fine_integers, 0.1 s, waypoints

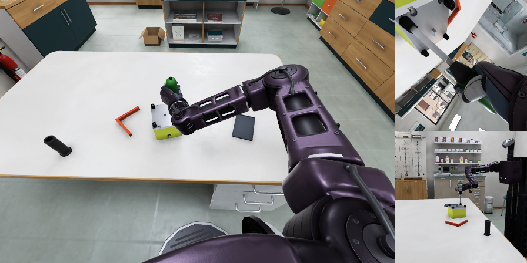R 607 -101 998, 82 -56 -9, 55 83 -11, 0, tips 13 35 101, 18 38 104, 4 31 102, -10 38 102, -24 40 91. Base. Head -18 54. Camera 120 -25 1392, 56 -18 -81, -31 -95 0
60662,-10086,99833,4098,16417,-5363,0,1252,3511,10087,1754,3760,10370,424,3129,10152,-1014,3821,10221,-2421,4014,9072,0,0,0,-3158,9411

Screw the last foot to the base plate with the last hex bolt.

60700,-10083,99658,4076,16415,-5416,0,1791,6452,8393,1351,841,8056,488,2483,9675,-1011,3882,10215,-2492,3770,8978,8,-11,-3,-3154,9412
